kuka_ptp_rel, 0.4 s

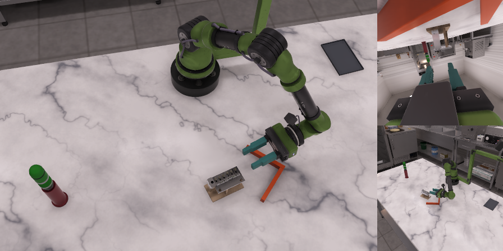R joints -26 53 20 99 -122 134 -72, 385 79 101, 25 -95 -16, 97 25 0, 39. Camera 816 -187 1096, -49 10 -86, 20 98 0

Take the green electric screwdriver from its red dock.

PTP_REL {A1 9.01, A2 -5.41, A3 3.99, A4 2.39, A5 7.64, A6 -2.19, A7 1.54}
GRIP(58.0)
